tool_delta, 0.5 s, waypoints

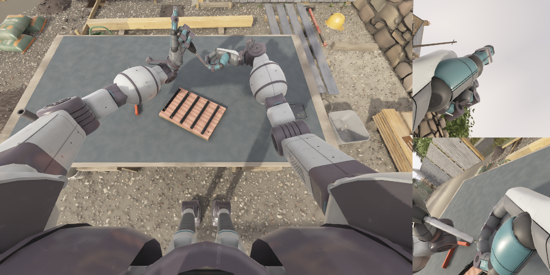R 1 567 618, -81 25 -54, -51 16 84, 0, tips 25 50 133, 28 64 134, 9 56 79. L -56 357 555, 53 -65 -55, -36 41 -84, 0, tips 85 -117 98, 31 -46 83, 7 -42 72. Base. Head 0 68. Camera 726, 0 93 38, 100 0 0

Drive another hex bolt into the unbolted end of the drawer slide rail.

R500500500t500503499i501497498m500500500 L508500502500500500500t498499500i500499495m500496498 B500500500
